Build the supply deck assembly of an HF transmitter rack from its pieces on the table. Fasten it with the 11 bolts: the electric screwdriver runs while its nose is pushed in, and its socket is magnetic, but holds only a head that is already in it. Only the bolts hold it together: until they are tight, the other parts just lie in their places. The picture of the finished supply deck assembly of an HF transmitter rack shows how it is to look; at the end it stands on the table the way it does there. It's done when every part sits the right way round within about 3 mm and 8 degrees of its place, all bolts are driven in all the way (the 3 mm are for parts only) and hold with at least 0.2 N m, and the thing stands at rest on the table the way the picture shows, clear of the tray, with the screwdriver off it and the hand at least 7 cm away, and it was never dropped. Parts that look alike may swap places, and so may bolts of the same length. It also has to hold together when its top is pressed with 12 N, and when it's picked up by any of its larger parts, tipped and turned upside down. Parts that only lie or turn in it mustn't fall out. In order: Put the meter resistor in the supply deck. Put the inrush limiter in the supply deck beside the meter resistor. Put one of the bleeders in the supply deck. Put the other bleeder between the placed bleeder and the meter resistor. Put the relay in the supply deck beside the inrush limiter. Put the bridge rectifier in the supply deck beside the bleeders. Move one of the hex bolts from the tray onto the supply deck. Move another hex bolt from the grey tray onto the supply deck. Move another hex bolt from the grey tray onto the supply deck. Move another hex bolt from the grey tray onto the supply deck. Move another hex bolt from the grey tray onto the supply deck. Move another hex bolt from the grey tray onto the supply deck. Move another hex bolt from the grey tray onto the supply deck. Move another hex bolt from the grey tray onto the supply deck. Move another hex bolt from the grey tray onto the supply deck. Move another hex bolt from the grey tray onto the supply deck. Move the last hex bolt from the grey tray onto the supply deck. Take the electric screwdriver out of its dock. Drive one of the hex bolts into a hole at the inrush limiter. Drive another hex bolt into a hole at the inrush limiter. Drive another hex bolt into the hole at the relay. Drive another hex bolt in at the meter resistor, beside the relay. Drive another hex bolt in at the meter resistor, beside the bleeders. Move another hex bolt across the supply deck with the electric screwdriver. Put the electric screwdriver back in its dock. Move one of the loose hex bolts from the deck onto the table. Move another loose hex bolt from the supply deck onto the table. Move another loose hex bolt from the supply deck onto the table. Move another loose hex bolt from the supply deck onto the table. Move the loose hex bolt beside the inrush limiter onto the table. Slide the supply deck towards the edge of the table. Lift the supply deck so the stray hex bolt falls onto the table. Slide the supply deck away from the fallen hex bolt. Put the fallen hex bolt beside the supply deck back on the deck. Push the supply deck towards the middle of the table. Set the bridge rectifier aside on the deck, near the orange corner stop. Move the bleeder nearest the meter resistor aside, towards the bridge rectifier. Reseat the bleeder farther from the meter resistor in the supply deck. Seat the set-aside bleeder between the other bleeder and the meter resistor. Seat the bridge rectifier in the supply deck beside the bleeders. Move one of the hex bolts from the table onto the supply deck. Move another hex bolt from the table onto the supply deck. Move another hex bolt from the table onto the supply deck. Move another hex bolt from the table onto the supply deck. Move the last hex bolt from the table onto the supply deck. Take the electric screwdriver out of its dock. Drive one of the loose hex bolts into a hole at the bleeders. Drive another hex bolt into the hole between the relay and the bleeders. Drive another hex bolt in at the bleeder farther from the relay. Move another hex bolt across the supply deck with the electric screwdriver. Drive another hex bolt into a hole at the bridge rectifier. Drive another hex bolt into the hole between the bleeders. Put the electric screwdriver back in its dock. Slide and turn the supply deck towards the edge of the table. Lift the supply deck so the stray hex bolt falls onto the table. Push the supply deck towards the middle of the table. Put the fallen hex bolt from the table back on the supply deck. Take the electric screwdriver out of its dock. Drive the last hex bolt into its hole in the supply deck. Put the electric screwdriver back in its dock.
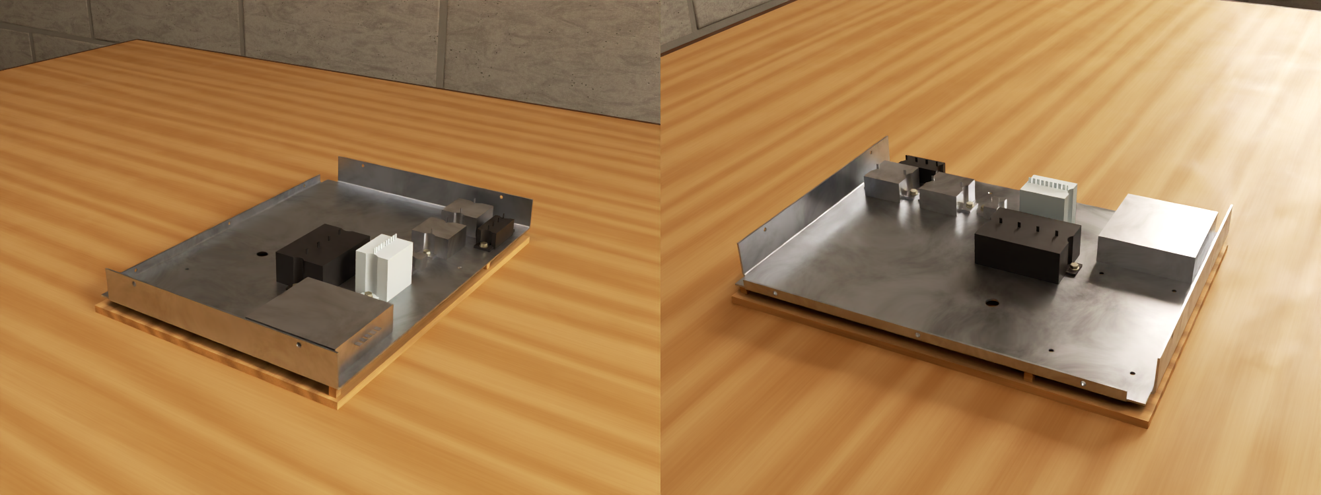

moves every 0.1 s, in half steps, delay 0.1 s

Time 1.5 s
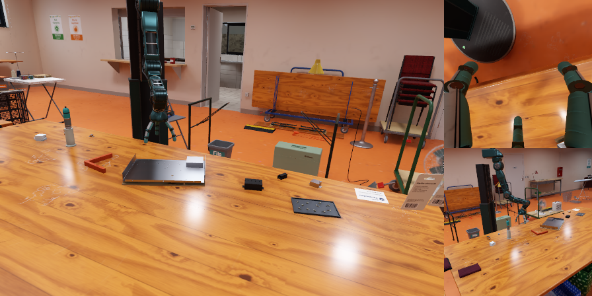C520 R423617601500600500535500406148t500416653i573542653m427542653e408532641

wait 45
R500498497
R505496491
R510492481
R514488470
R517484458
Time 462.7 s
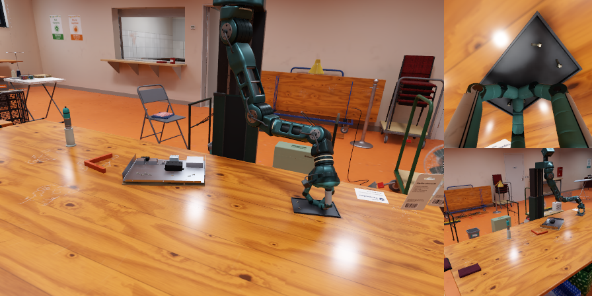C520 R592626456506600503492498600000t500492636i507504636m493504636e542562520

R498484504501500502500
R500470503500500503500
R502456499497500505500
R502450499497500505500
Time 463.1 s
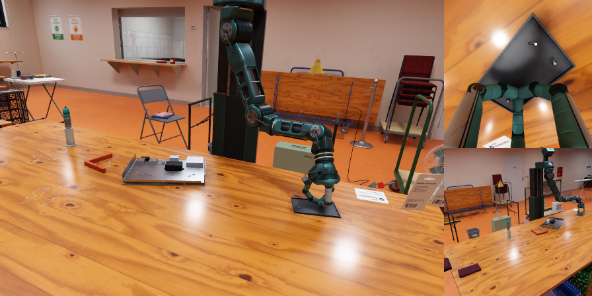C520 R591623457505600503492497600000t500493636i507504636m493504637e541563521

R503450497497500505500
R502456499497500505500
R502468499497500505500
R500480500
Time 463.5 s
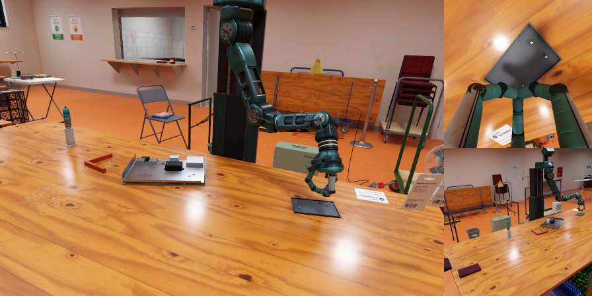C520 R592613457501600500492500600000t500493636i507504636m493504637e543562520

R500492500
hold
hold
hold
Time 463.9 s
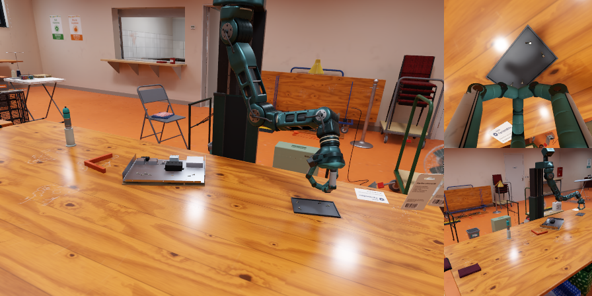C520 R592610457500600500492500600000t500493636i507504636m493504637e544562520

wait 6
R498500501500502500500
R490498503500506500500
R475498508500512500500
R455500514500520500500
R434500521500528500500
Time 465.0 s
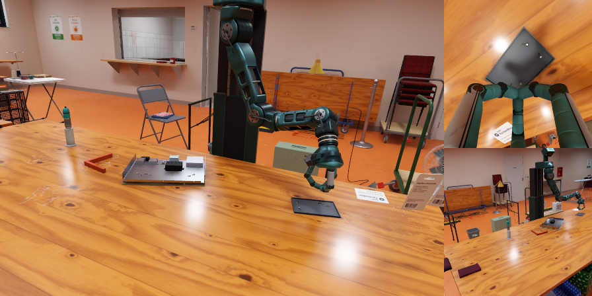C520 R589610457500600500496500600000t500493636i507504636m493504637e542563521

R416500528500538500500
R406500531501546502500
R397498529501550502500
R390498524501550502500
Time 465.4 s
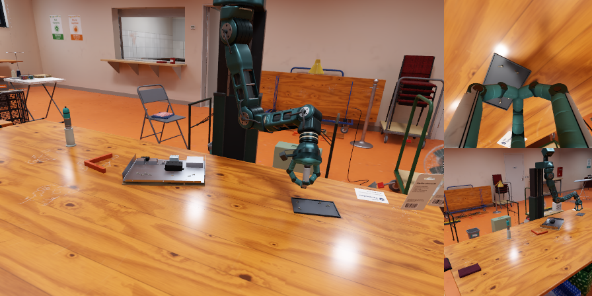C520 R573610463500600500523500597000t500493636i507504636m493504637e534567528

R390498524501550502500
R392496527501550502500
R398496530501550502500
R401496531501550502500
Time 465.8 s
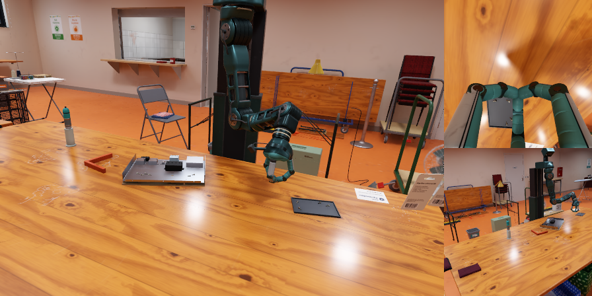C520 R550609468500600500556500583000t500493636i507504636m493504637e524570535

R397500529500550503500
R394504529500550503500
R394506529501550502500
R395504530501550502500
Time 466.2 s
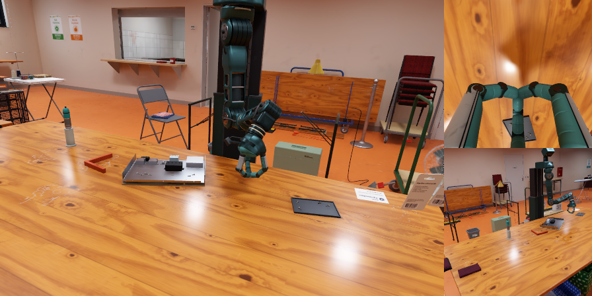C520 R528609475500600500582500557000t500493636i507504636m493504637e517572543

R394502529501550502500
R391500528501550502500
R390498527500550503500
R388498528500550503500
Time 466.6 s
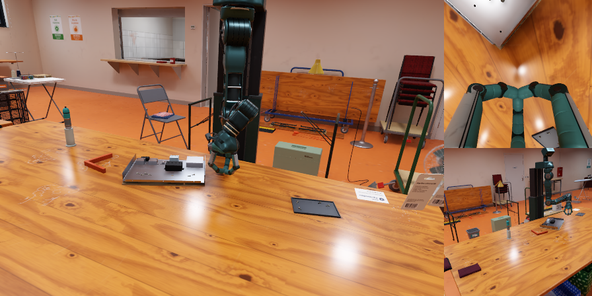C520 R506609481501600500597499524000t500493636i507504636m493504637e515572548

R390500527501550502500
R392500527501550502500
R392500527503550503500
R394500529503550503500
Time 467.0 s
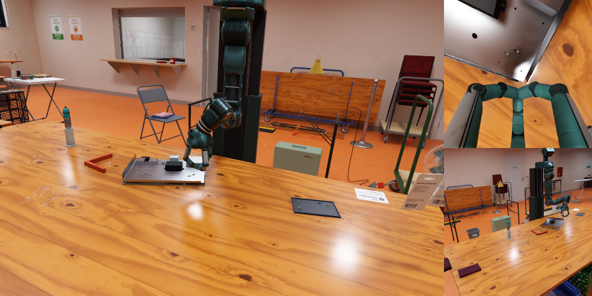C520 R483609487501600500599499487000t500493636i507504636m493504637e514572547

R390500527501550502500
R386500525500548503500
R390504527500546503500
R401510528501544502500
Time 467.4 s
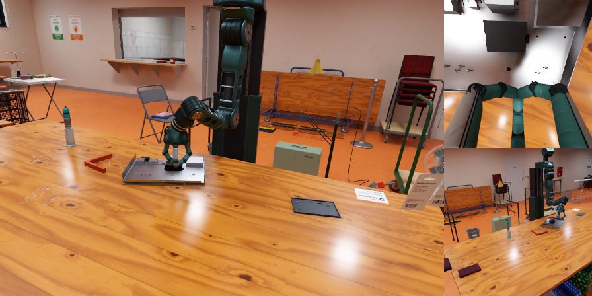C520 R460609494501600500588499453000t500493636i507504636m493504637e509571539

R420514522501536502500
R442514515501526502500
R465514508501516502500
R484512503
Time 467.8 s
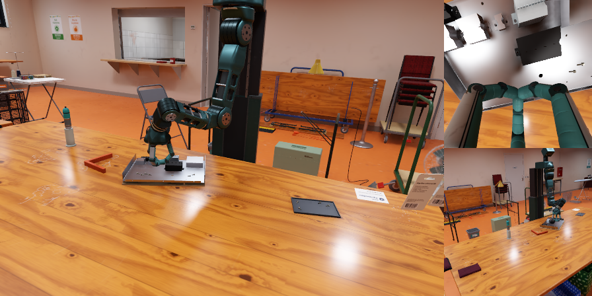C520 R443612499501600500572500431000t500493636i507504636m493504637e500569533

R496508501
hold
hold
hold
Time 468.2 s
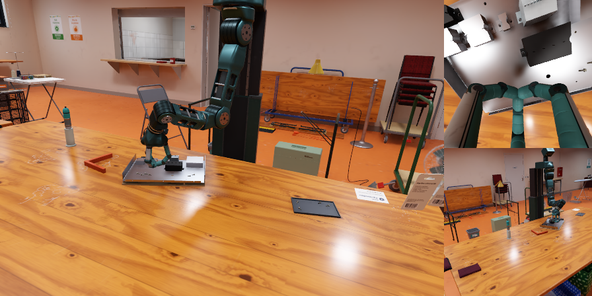C520 R441614499500600501570500429000t500493636i507504636m493504637e499569533

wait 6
R503504500
R504510499
R504520499
R503526500
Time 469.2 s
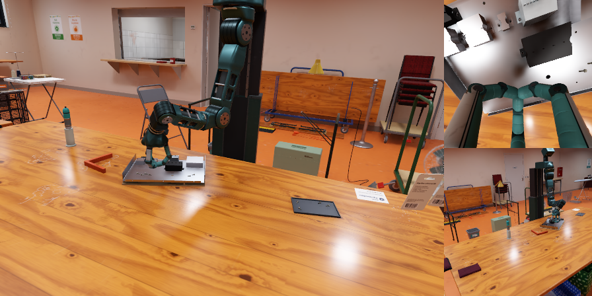C520 R442615499500600501570500429000t500493636i507504636m493504637e499569533

R504530502
R504528499
R503522500
R502514499
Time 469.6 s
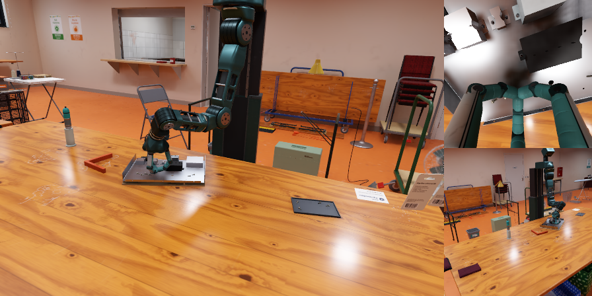C520 R442620499500600501570500429000t500493636i507504636m493504637e500569534

R500508500
R500504500t500503498i497498498m504498498
R501502502t500501499i499499499m501499499
Rt500499500i501500500m499500500
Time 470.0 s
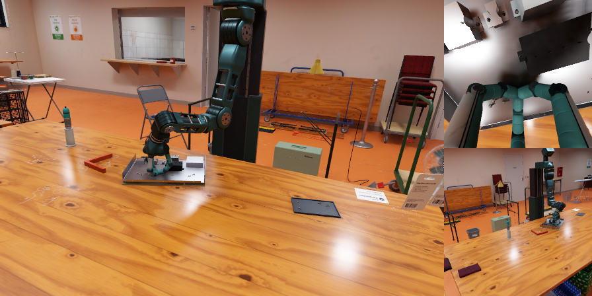C520 R442623499500600501570500429000t500492636i507504636m493504637e501569534

Rt500498500i501501500m499501500
Rt500497500i502501500m498501500
Rt500493500i506503500m494503500
hold
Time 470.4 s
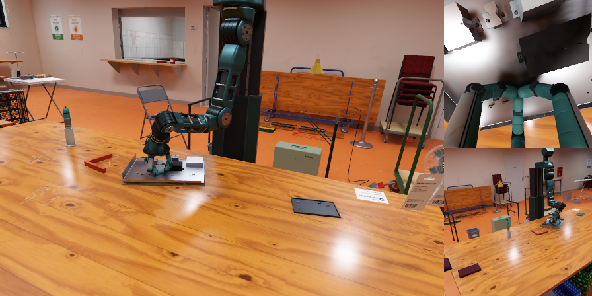C520 R443623499500600501570500429003t500490636i508505636m492505637e501569534

hold
hold
hold
hold
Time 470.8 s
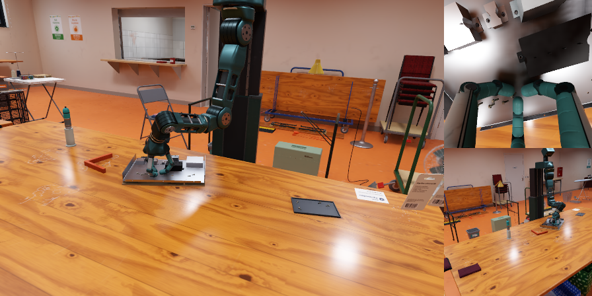C520 R443623499500600501570500429014t500484637i513508636m487508637e501569534

hold
hold
hold
hold
